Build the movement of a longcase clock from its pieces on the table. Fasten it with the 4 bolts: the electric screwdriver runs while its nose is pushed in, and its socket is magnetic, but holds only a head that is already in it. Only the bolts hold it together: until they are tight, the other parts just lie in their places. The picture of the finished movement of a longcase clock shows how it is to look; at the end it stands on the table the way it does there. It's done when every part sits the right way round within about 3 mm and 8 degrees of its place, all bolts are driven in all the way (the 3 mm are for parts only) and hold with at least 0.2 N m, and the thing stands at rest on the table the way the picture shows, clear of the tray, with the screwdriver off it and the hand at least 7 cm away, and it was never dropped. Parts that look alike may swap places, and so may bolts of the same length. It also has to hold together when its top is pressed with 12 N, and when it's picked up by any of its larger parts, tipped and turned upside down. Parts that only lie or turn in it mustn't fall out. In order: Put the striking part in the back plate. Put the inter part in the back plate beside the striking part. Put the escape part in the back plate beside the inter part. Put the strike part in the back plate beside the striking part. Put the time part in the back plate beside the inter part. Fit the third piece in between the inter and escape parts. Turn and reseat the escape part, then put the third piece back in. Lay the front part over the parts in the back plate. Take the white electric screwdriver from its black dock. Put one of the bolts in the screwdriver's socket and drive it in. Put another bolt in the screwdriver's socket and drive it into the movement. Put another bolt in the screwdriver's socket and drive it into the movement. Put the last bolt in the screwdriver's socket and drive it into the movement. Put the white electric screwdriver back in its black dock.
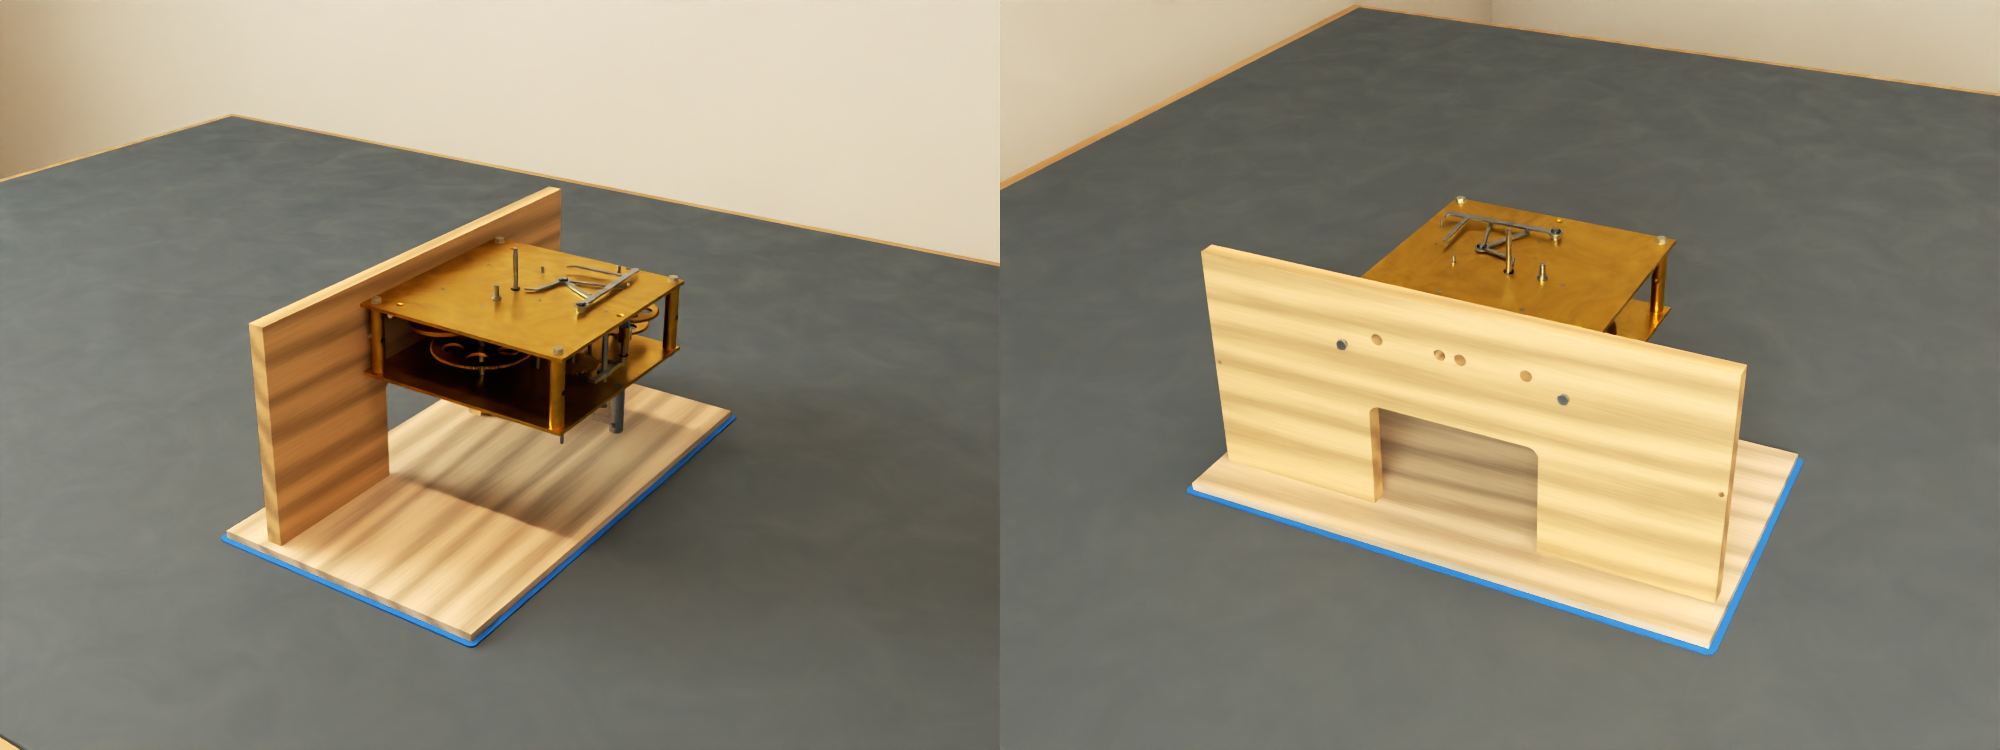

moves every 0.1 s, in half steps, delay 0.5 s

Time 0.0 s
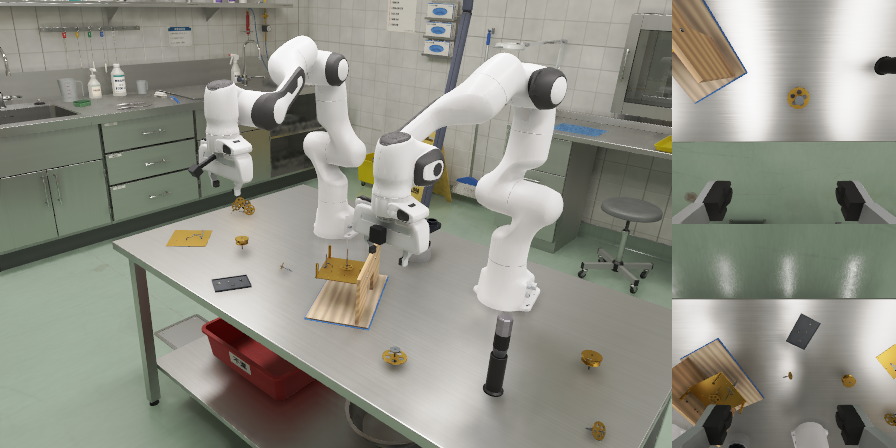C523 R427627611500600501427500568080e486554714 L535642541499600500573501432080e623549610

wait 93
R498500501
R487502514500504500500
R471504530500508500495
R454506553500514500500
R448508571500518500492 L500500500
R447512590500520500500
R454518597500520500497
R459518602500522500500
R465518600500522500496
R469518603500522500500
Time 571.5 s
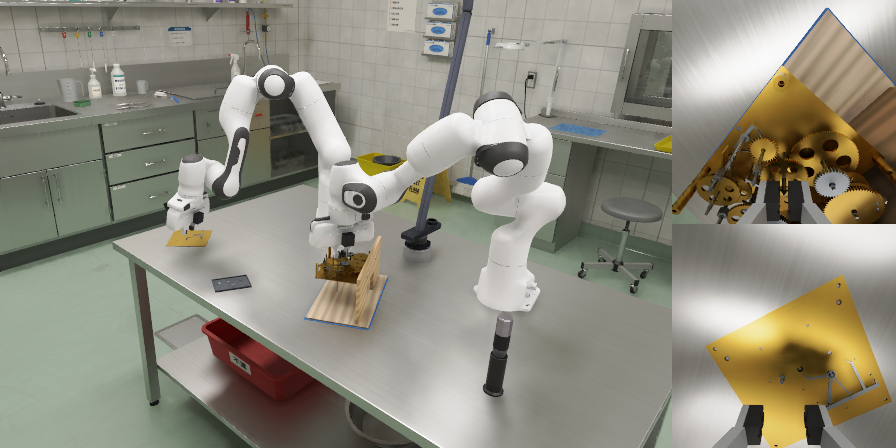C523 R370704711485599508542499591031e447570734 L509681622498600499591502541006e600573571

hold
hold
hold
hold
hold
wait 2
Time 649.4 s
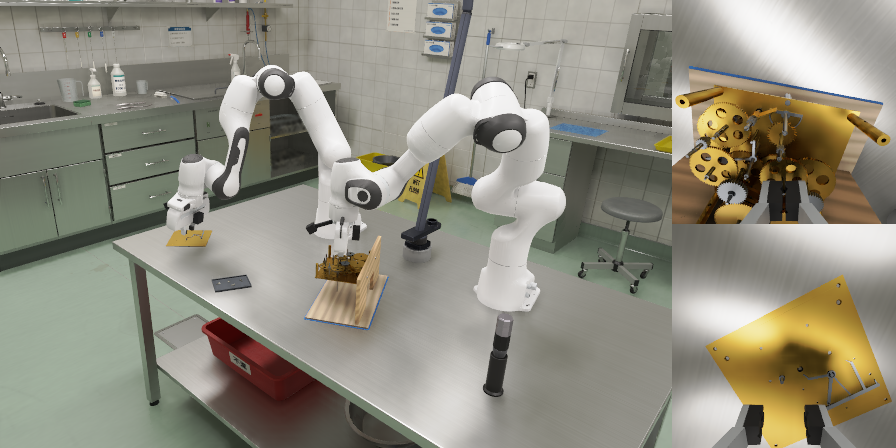C523 R370704711485599508542499591031e447570734 L509680622498600496508504600002e601563585

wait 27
L499500503
L499502503
L501504502501502502500
L500506500
L500506500
hold
hold
hold
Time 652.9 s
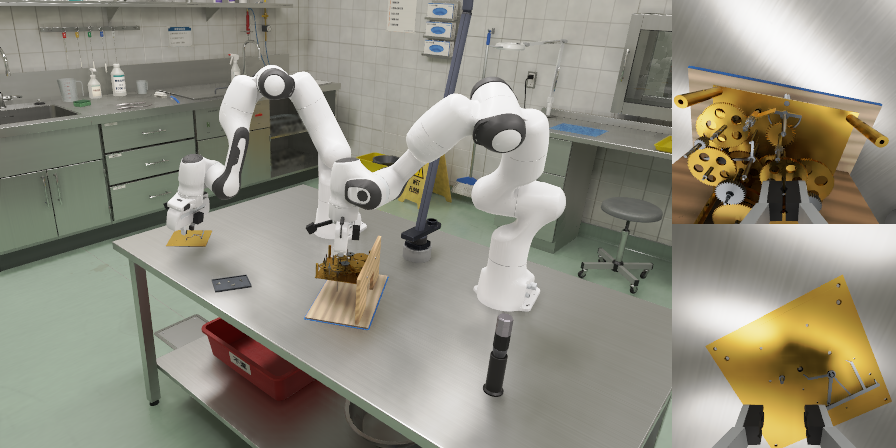C523 R370704711485599508542499591031e447570734 L509680622498600496507504600002e601564585

L500502500
L500502500498500501500
hold
L500502500499500498500
hold
L500502500501500497500
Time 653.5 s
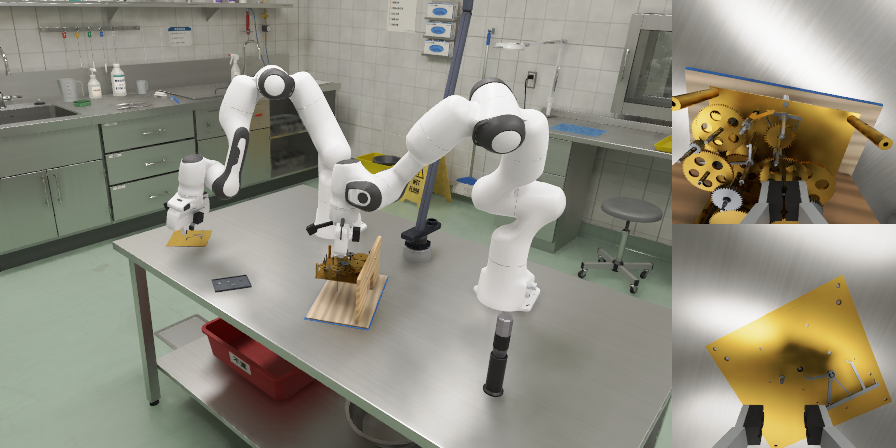C523 R370704711485599508542499591031e447570734 L509681622497600497508503600002e600564584

L500502500502500499500
L500500500503500501500
L500500500502498503500
L500502500500498504500
L499502498498500504500
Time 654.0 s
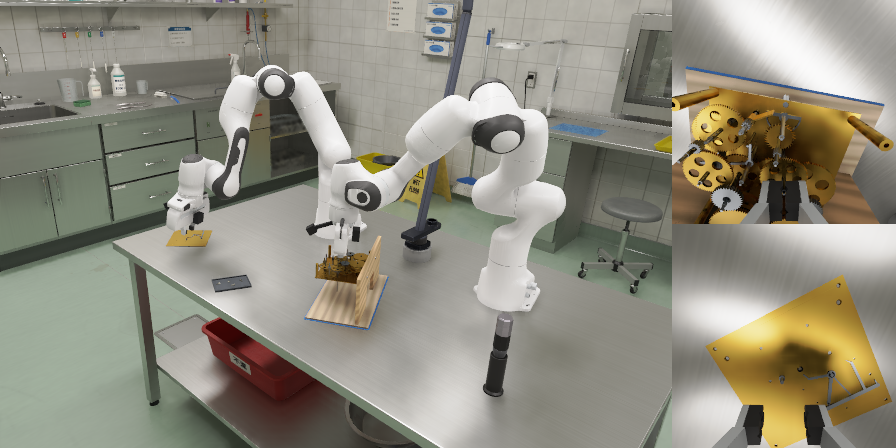C523 R370704711485599508542499591031e447570734 L509681622497600496508504600002e600564584

L501502497496500500500
L499500498496500498500
L500500500497500495500
L500500500501500497500
L500502500503500501500
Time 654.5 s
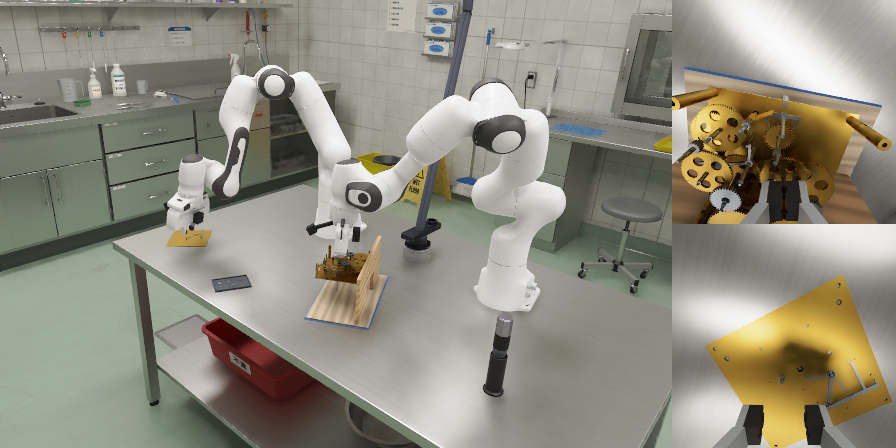C523 R370704711485599508542499591031e447570734 L509681622496600497507503600002e600564584

hold
hold
hold
hold
hold
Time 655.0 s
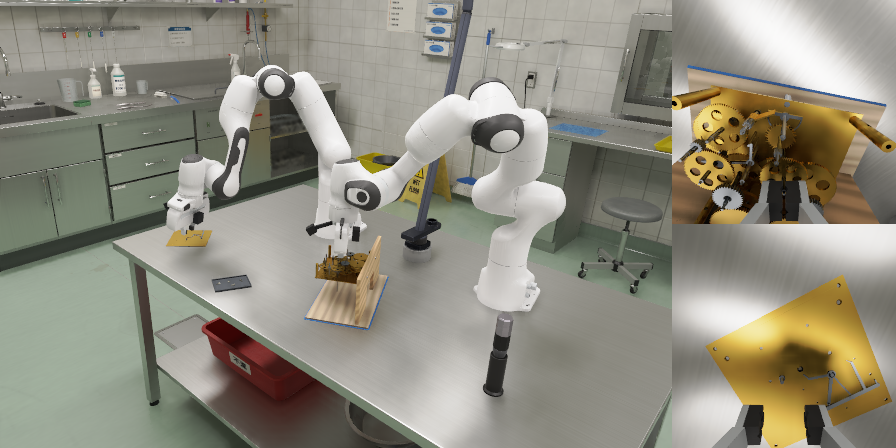C523 R370704711485599508542499591031e447570734 L509681622498600495507505600002e600564585

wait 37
L500498500502502499500
L502496499503504498500
L502498499502504496500
L500502500
hold
L500502500
hold
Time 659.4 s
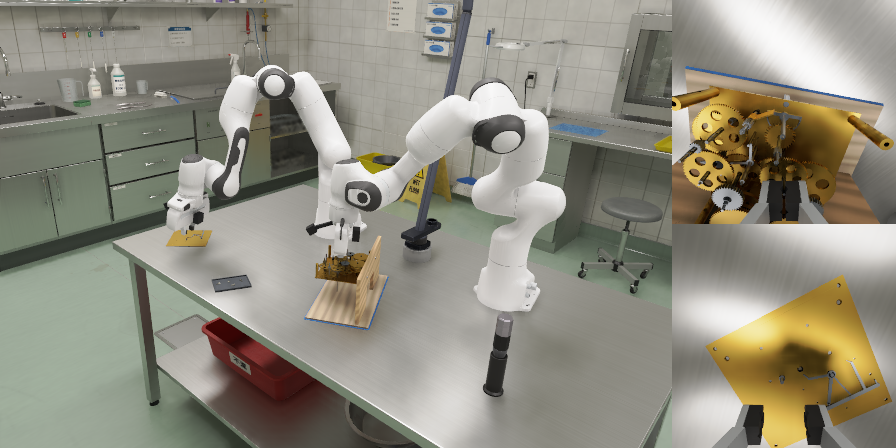C523 R370704711485599508542499591031e447570734 L509681622497600497508503600002e600564584

L500502500
hold
L500502500499500503500
L500502500498500501500
L500500500499500498500
L500502500501500497500
L502502499503500498500
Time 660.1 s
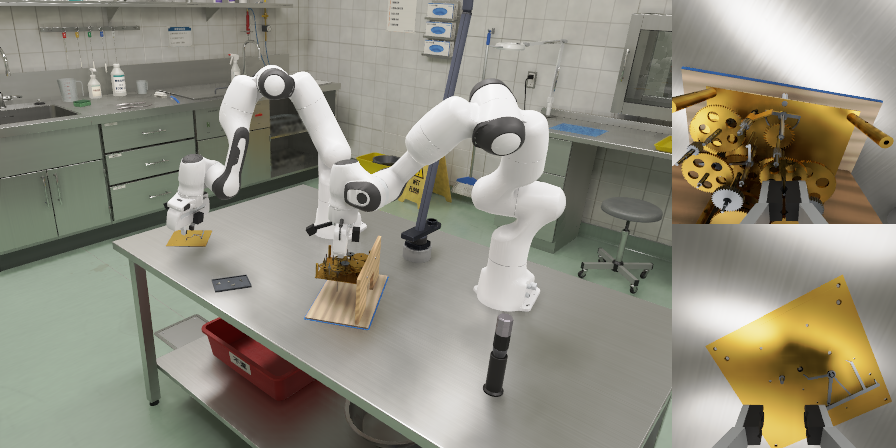C523 R370704711485599508542499591031e447570734 L509681622499600498509502600002e600565583

hold
L500500500503498501500
L500500500502500503500
L500502500500500504500
L500502500498500504500
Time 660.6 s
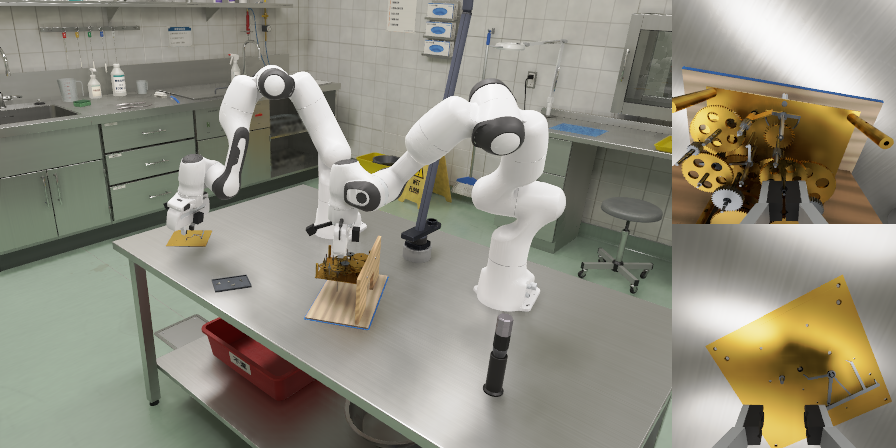C523 R370704711485599508542499591031e447570734 L509681622499600497510503600002e600565583

L500502500494500501500
L500500500495500498500
L500500500497500495500
L500502500501500497500
L500502500504500500500
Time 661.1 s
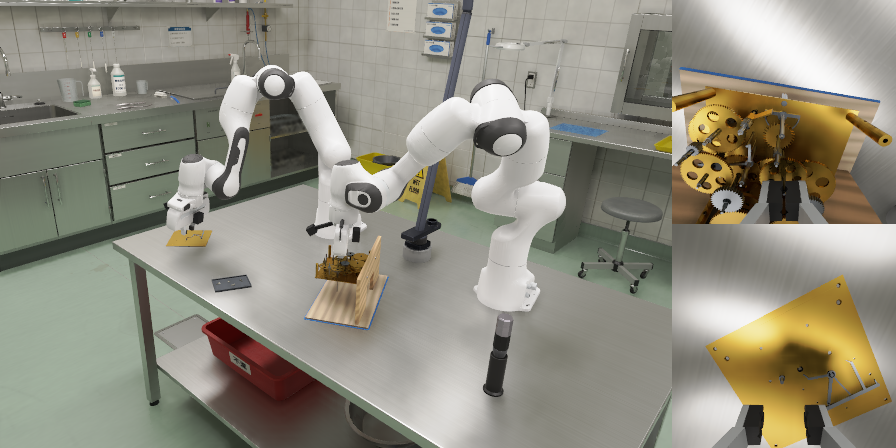C523 R370704711485599508542499591031e447570734 L509681622498600499509501600002e601565583

hold
hold
L500500500
hold
hold
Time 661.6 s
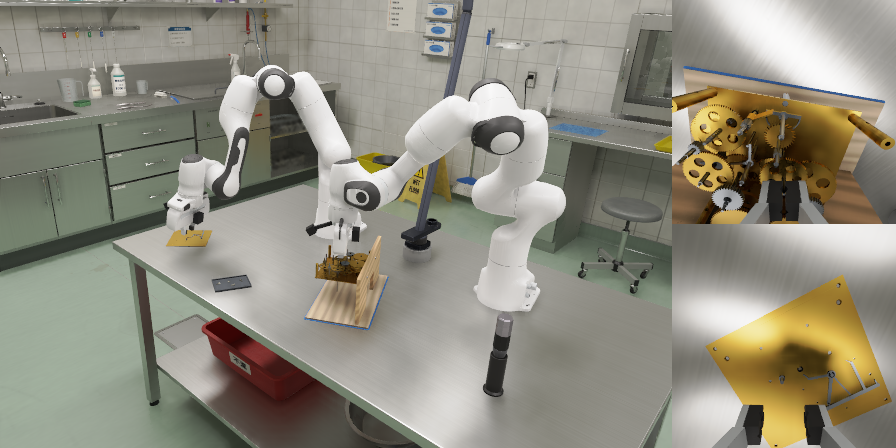C523 R370704711485599508542499591031e447570734 L509681622499600497509503600003e600564584

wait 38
L500498500501502502500
L500498500504502502500
L500498500503502501500
L501502502
hold
L500502500
hold
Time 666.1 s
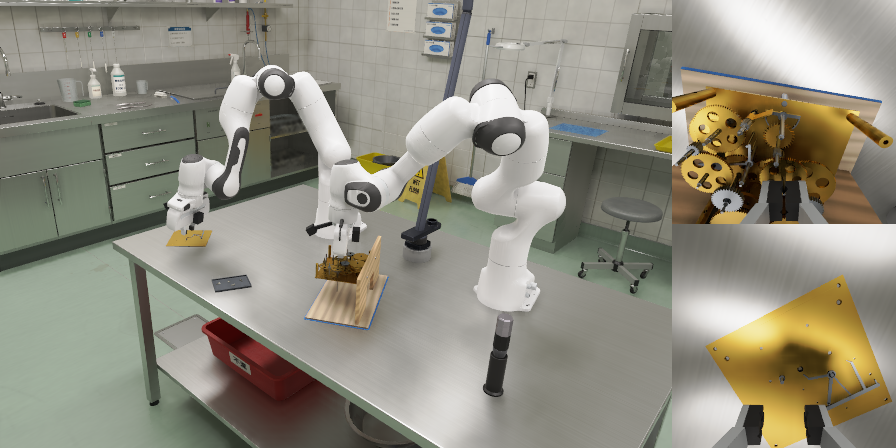C523 R370704711485599508542499591031e447570734 L509681622498600499510502600002e600565583

L500502500
L500502500498500501500
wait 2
L502500499499500498500
L502502499501500497500
L500502500503500498500
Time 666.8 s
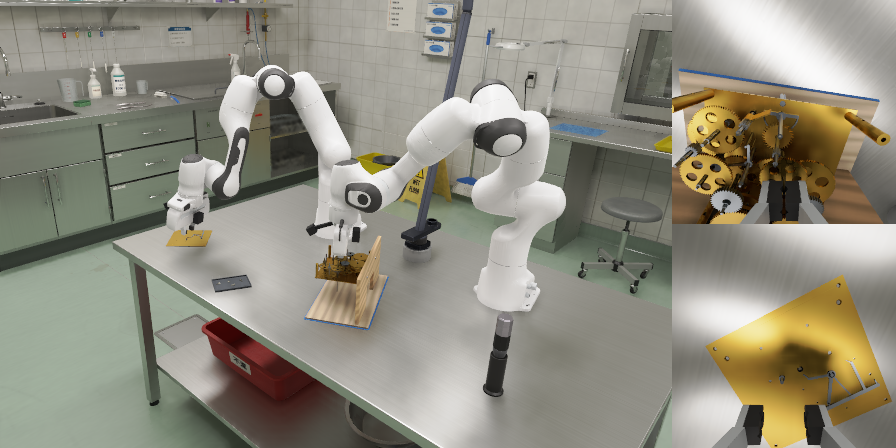C523 R370704711485599508542499591031e447570734 L509681622498600500511500599002e601565582

L500500500504500500500
L500500500504500502500
L500500500500500504500
L500502500498500504500
L498502501495500503500
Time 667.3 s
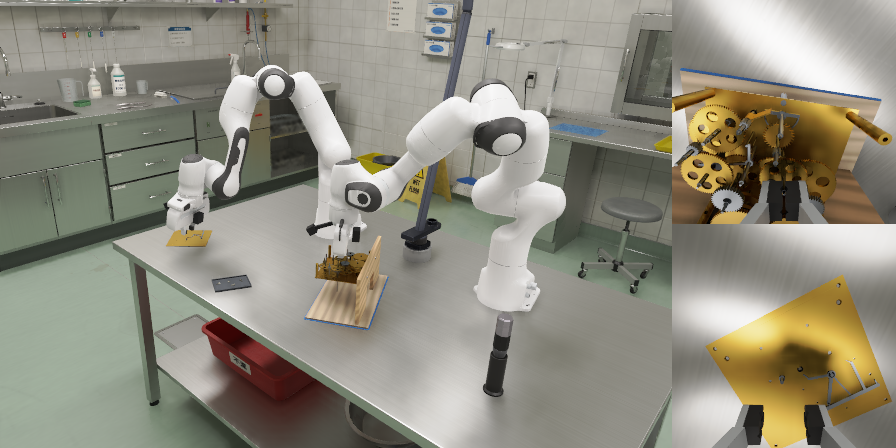C523 R370704711485599508542499591031e447570734 L509681622498600499511501599002e600565583

L498502501496500500500
L500500500496500498500
L500500500500500496500
hold
L500502500503500501500
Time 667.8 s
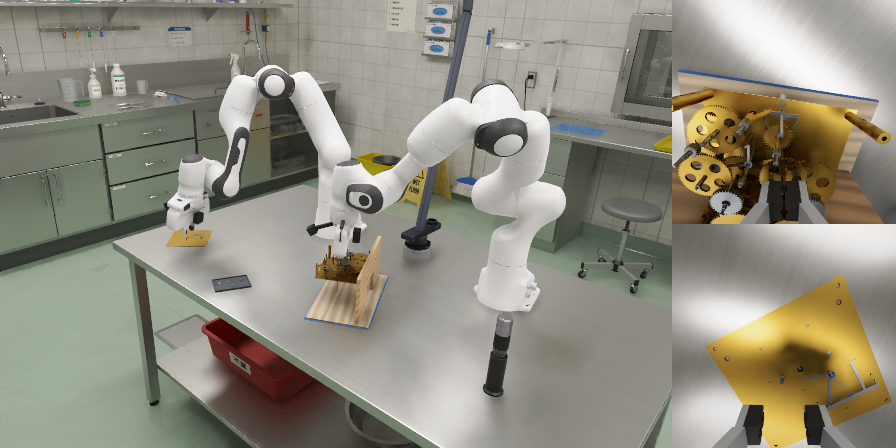C523 R370704711485599508542499591031e447570734 L509681622497600500511500599002e601565582

hold
hold
hold
hold
hold
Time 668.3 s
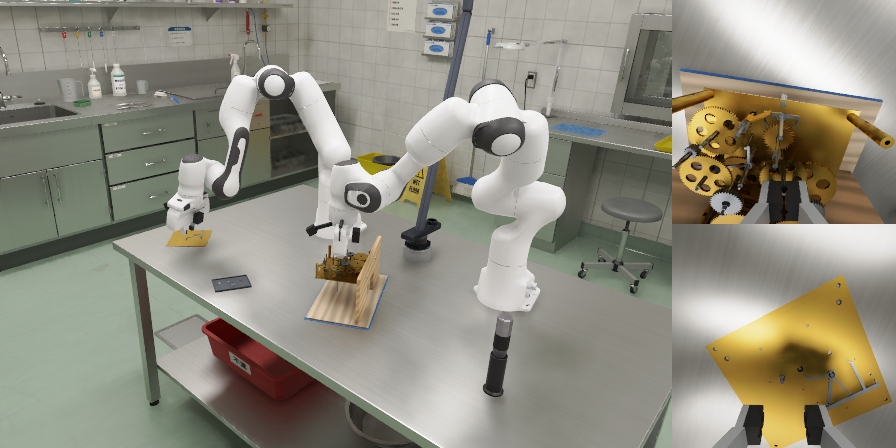C523 R370704711485599508542499591031e447570734 L509681622498600498511502599003e600565583

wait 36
L500502500502498499500
L502500499503494501500
L502500499504490500500
L502500499505488502500
L499502498505488502500
L499502498503488501500
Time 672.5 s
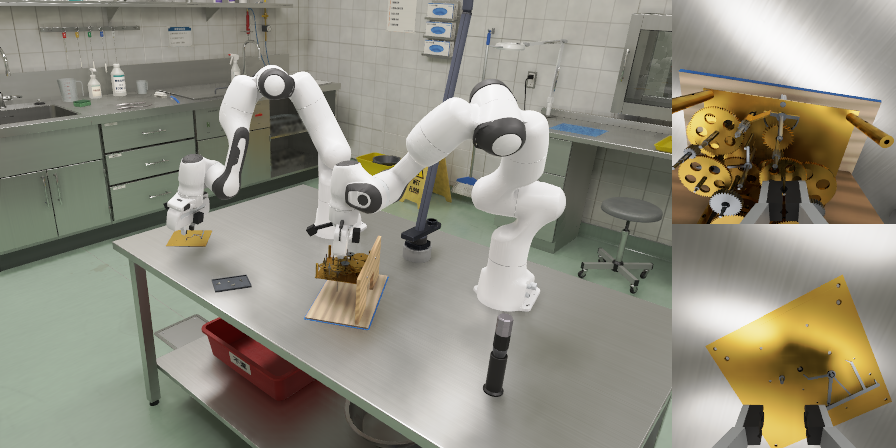C523 R370704711485599508542499591031e447570734 L509681622497600499511501599003e600565583

L499500498502490499500
L500500500502492499500
L500500500502494496500
hold
L500502500501498497500
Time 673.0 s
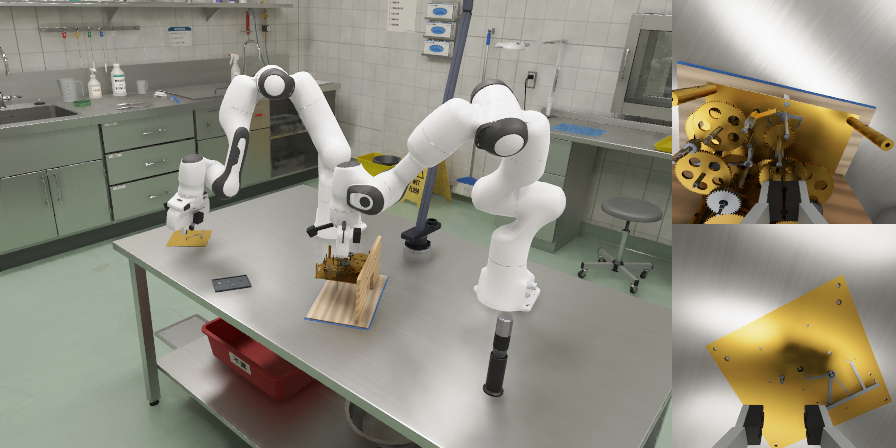C523 R370704711485599508542499591031e447570734 L509681622496600503502497600002e601565582

hold
hold
L500502500
hold
hold
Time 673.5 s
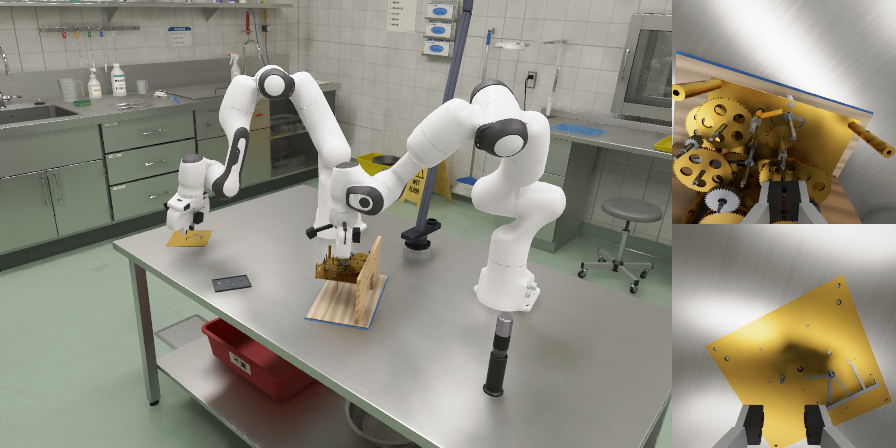C523 R370704711485599508542499591031e447570734 L509681622498600504495496600002e601565582

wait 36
L500500500
L498500501
hold
hold
hold
hold
hold
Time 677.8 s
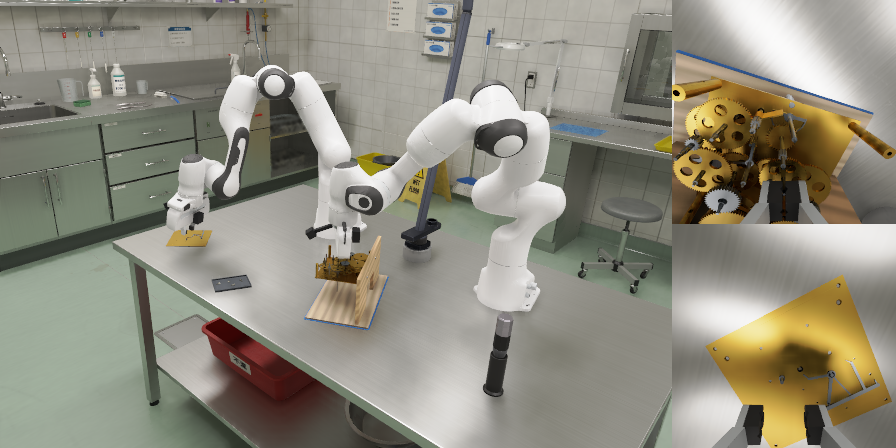C523 R370704711485599508542499591031e447570734 L509681621499600504495496600002e601565582

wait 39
L500500500499500503500
L502500499498502505500
L502502499498502505500
L502502499500500504500
L502502499501496502500
L502500499503492501500
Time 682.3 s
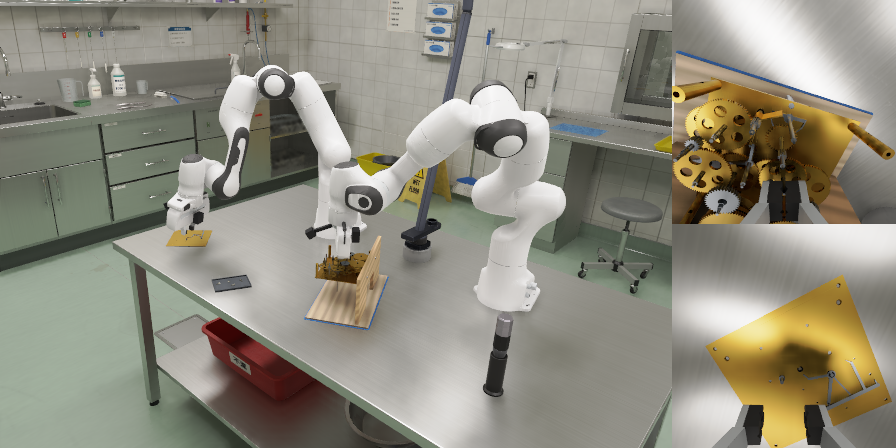C523 R370704711485599508542499591031e447570734 L509681622499600504495496600002e600565582

L500500500502488499500
L500502500503488498500
L500502500501496497500
L500502500500502496500
L498500501
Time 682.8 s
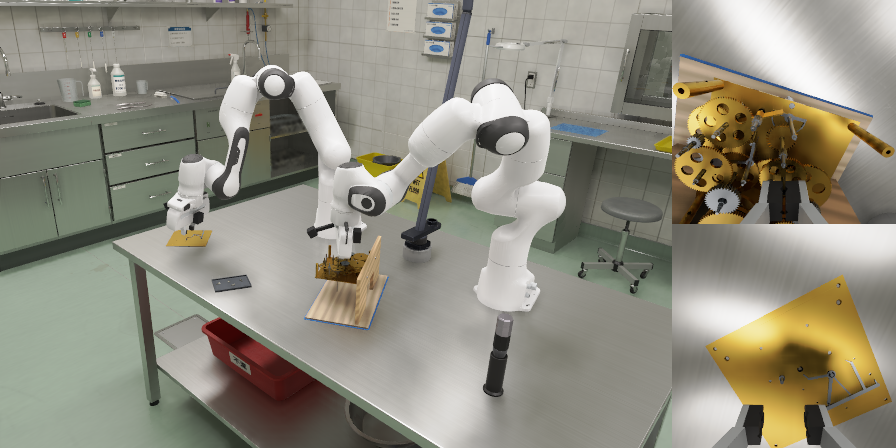C523 R370704711485599508542499591031e447570734 L509681621495600504494496600002e601564583

L498500501500502496500
hold
L500502500
hold
hold
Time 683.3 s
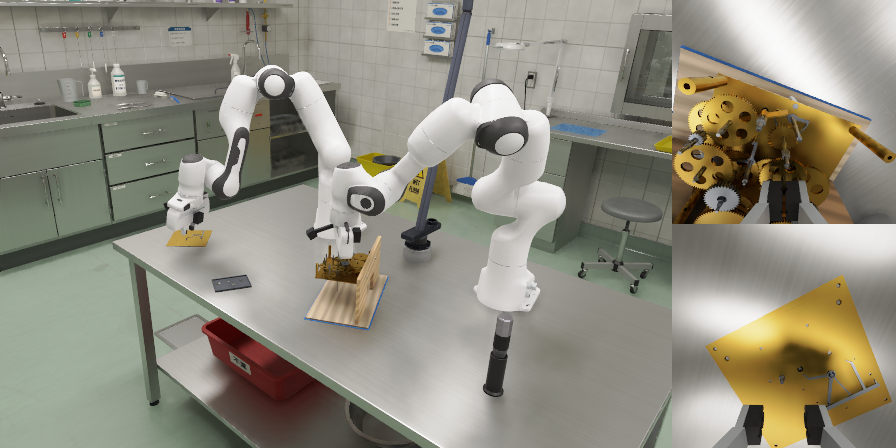C523 R370704711485599508542499591031e447570734 L509681621497600504489495599002e601565583

hold
hold
hold
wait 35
L501500502501504502500
L501500502498506505500
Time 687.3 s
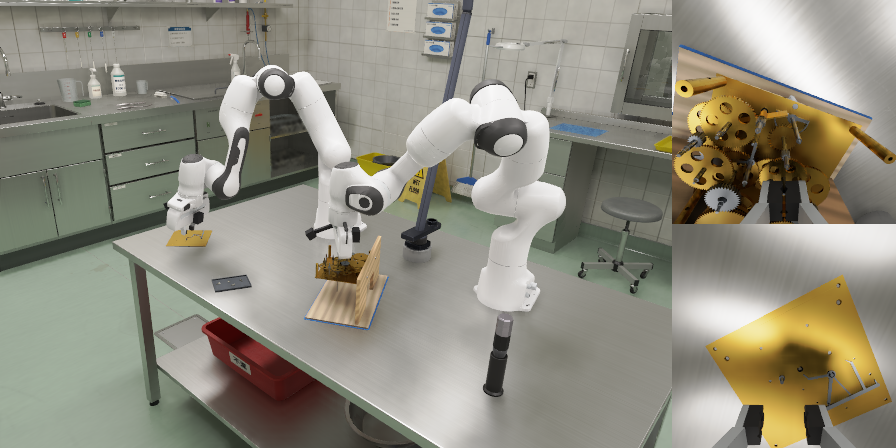C523 R370704711485599508542499591031e447570734 L509681621498600504490496599002e601565582

L501500502497508506500
L501500502498508504500
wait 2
L500502500502498499500
L500502500501496497500
L500502500500496496500
L498502501500496496500
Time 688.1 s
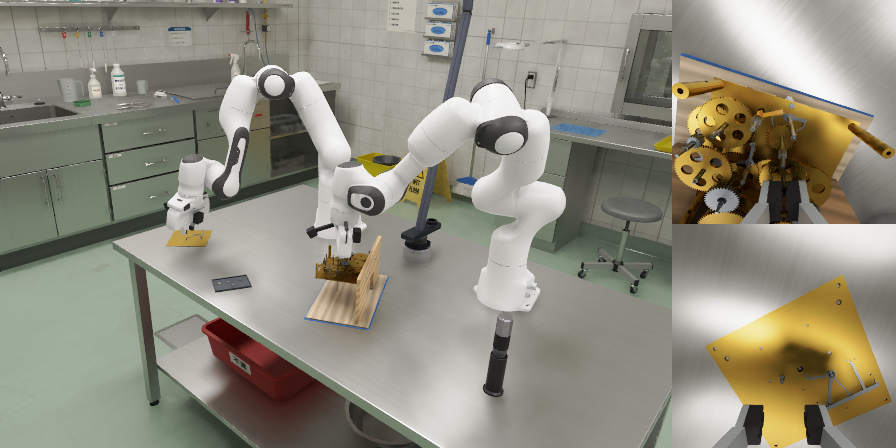C523 R370704711485599508542499591031e447570734 L509681622495600503495497600002e601564583

hold
L500500500
hold
hold
hold
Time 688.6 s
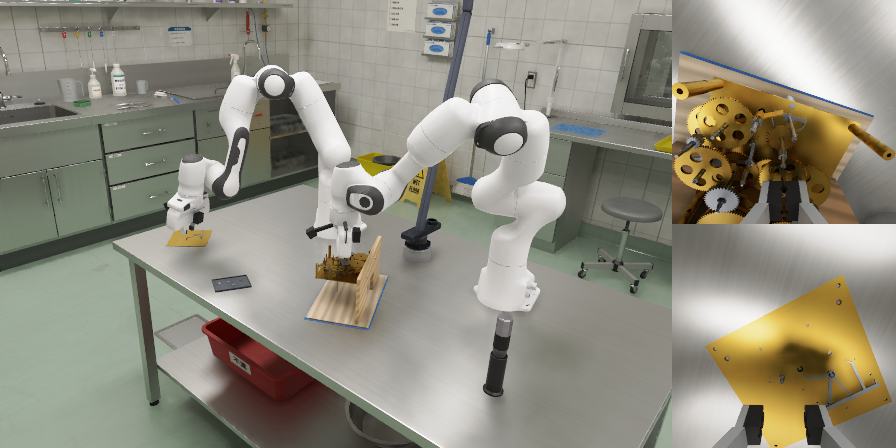C523 R370704711485599508542499591031e447570734 L509681622497600503493497600002e601565583

hold
Le499506489
hold
hold
hold
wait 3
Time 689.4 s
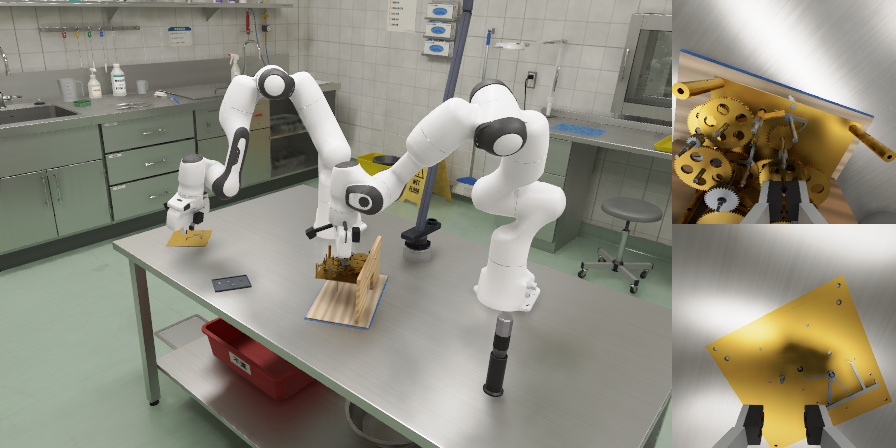C523 R370704711485599508542499591031e447570734 L509681622498600503492497600002e600565582

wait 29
L500502500502498499500
L499500498502496499500
L499500498500496500500
hold
L500502500
hold
hold
hold
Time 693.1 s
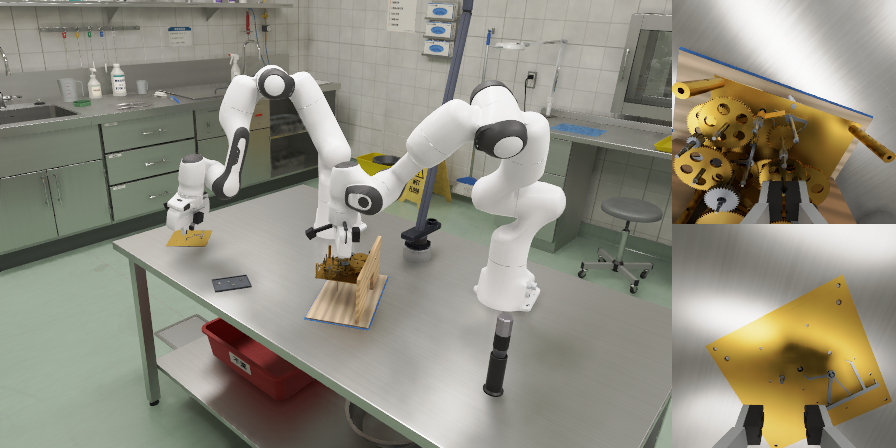C523 R370704711485599508542499591031e447570734 L509681622498600504491496600002e601566581

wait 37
L500500500500504500500
L500500500500508500500
hold
hold
hold
hold
hold
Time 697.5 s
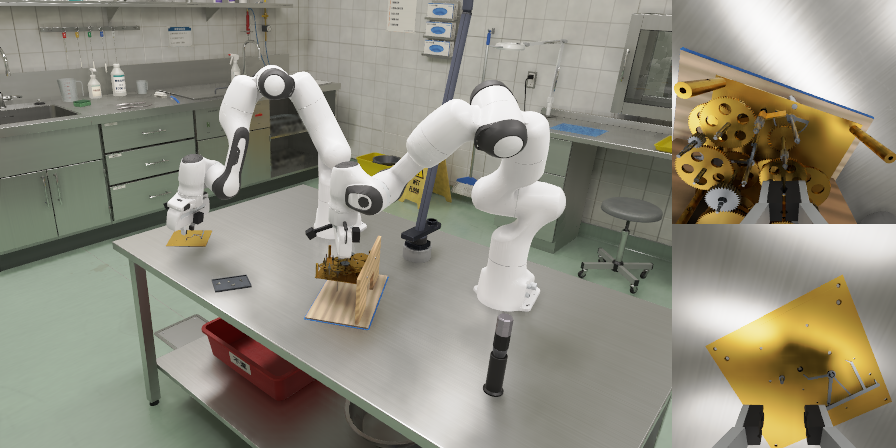C523 R370704711485599508542499591031e447570734 L509681621498600503492497600002e600565581

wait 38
L501500502500502500500
hold
L501502502500502500500
hold
hold
hold
hold
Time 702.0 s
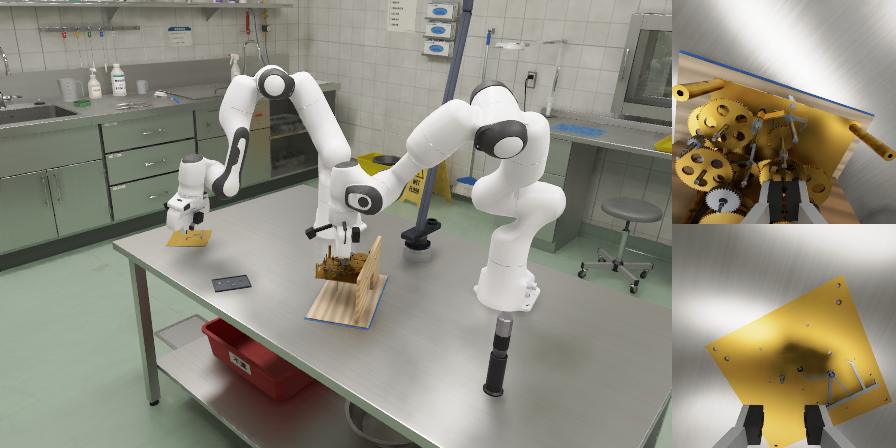C523 R370704711485599508542499591031e447570734 L509681621498600503494497600002e601566581

hold
hold
hold
hold
hold
hold
L500500500
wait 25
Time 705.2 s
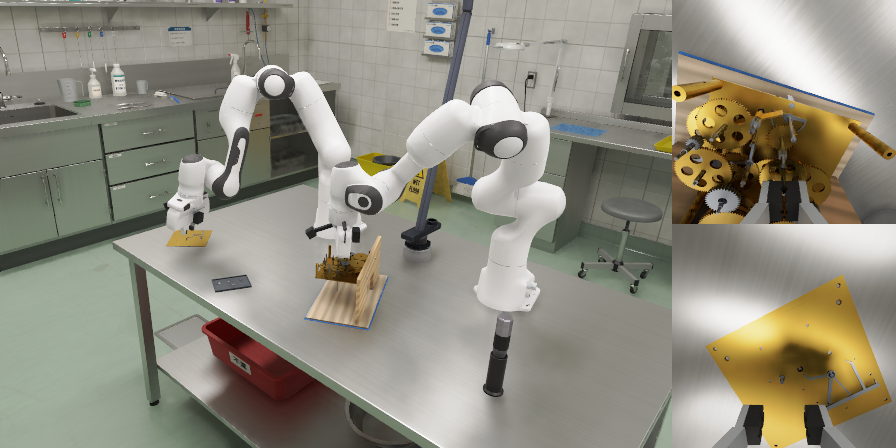C523 R370704711485599508542499591031e447570734 L509681622498600503495497600002e600566581

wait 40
L501500502498500505500
L504500502497500506500
L503496501497500506500
L500492500
L498488501
L498488501
L500490500
L500490500
L500488500
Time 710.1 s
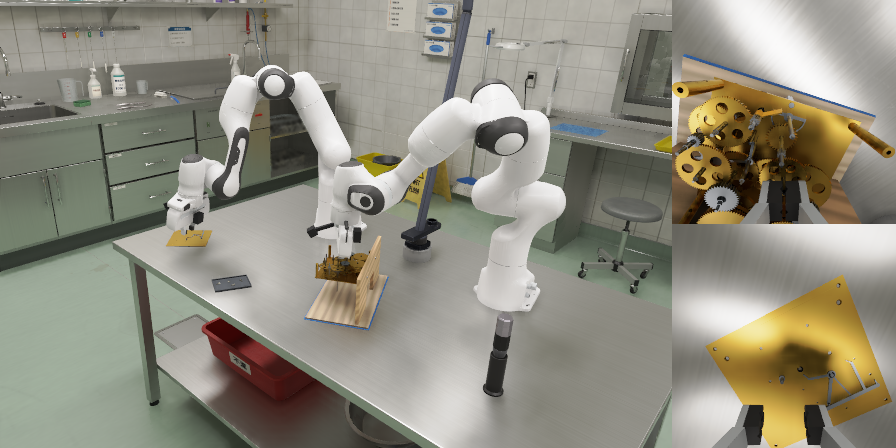C523 R370704711485599508542499591031e447570734 L509681622495600501495499600002e601564583

L498486501
L496484500
L494480501502500499500
L494472501
L496468500502500496500
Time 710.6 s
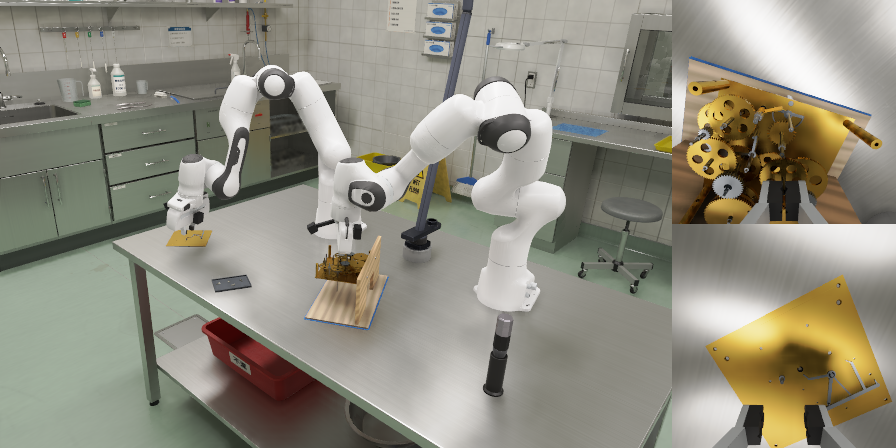C523 R370704711485599508542499591031e447570734 L509678622494600501495499600002e603563583

L497464499502500496500
L498464501504500495500
L498464501502500495500
L500472500502500495500
L500484500
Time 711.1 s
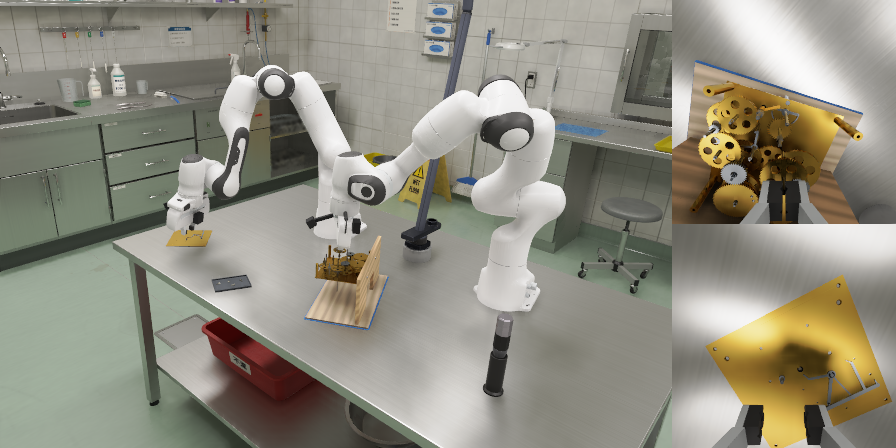C523 R370704711485599508542499591031e447570734 L508673622494600502495498600002e605562584

hold
hold
hold
hold
hold
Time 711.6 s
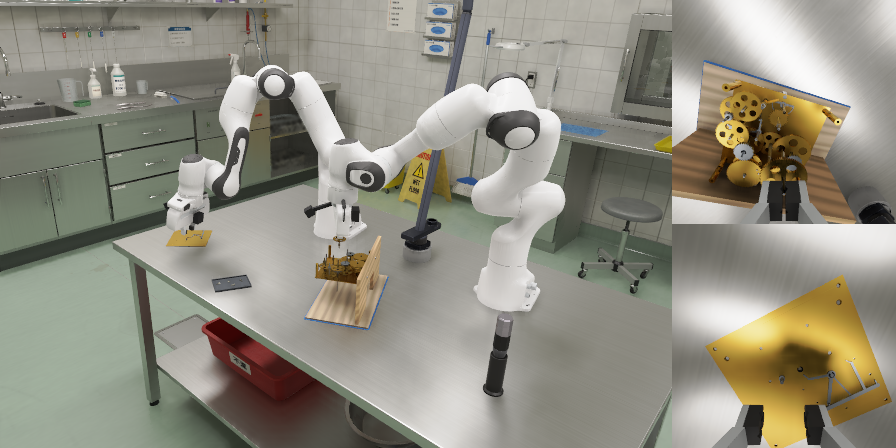C523 R370704711485599508542499591031e447570734 L507664622498600504495496600002e609561583

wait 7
L502492496
L508476491
L517456481
L526440469
L534432458
L542432449
L549438440
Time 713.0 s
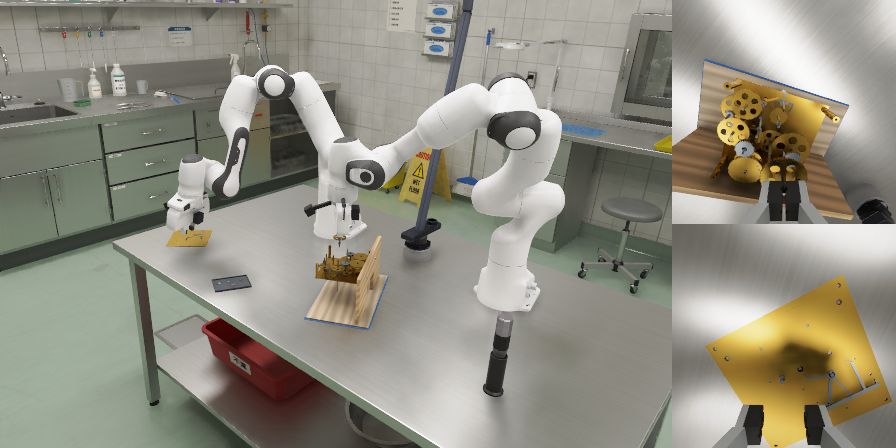C523 R370704711485599508542499591031e447570734 L508663622498600504495496600002e610561583

L553446431
L557454426e583524467
L560464423
L560470423
L561478424e579530485
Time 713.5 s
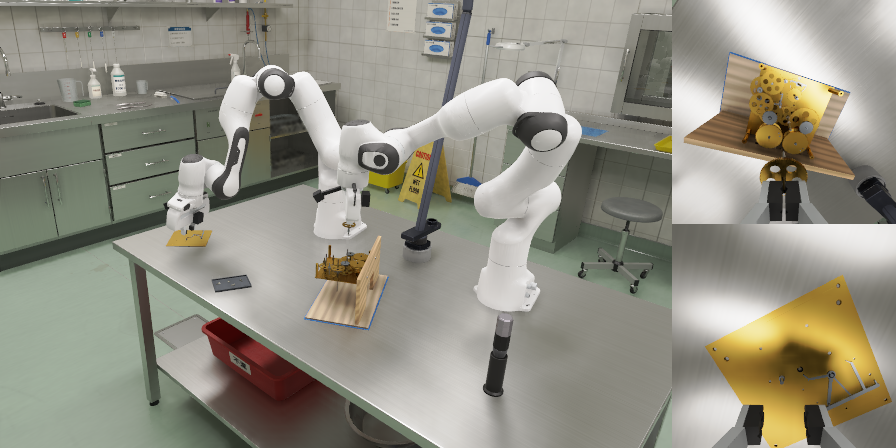C523 R370704712485599508542499591031e447570734 L515648613497600504495496600002e626560577

L561482424
L562486423
L564490422e573532503
L564496422
L564502422
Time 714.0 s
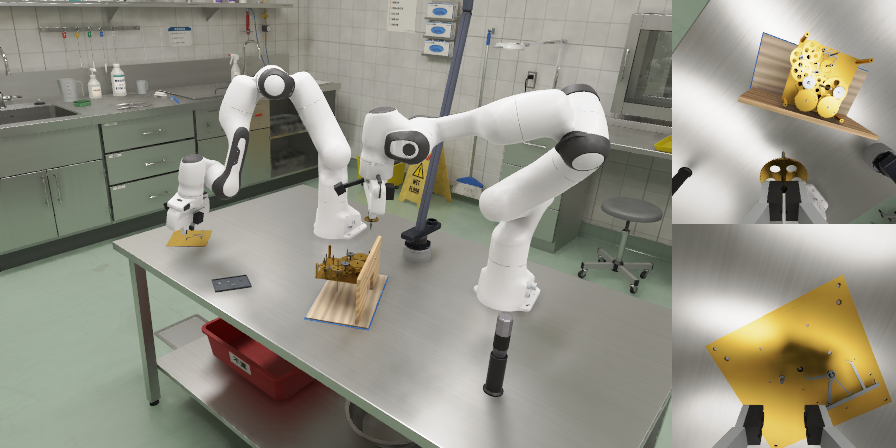C523 R370704711485599508542499591031e447570734 L530637594497600504495496600002e648567568

L563506421e561532514
L561510422
L561516424
L560522427e548526519
L559528430
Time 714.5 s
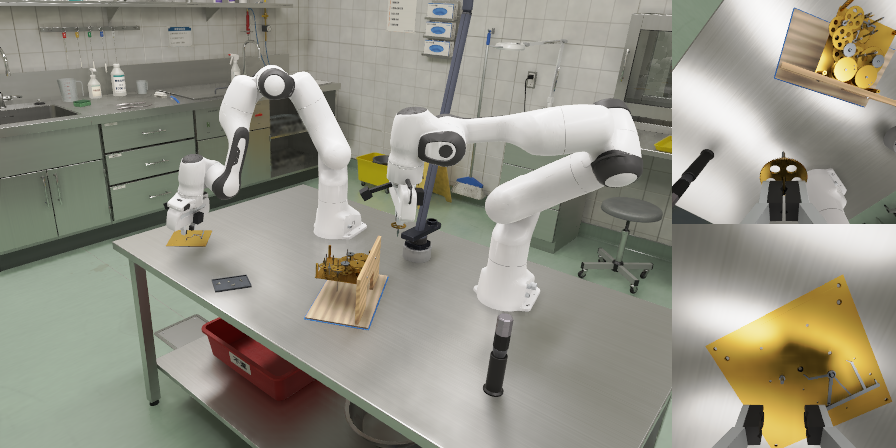C523 R370704711485599508542499591031e447570734 L546634574498600504495496600002e668576567

L550530437
L538530453
L525522472
L512510489
L502502496
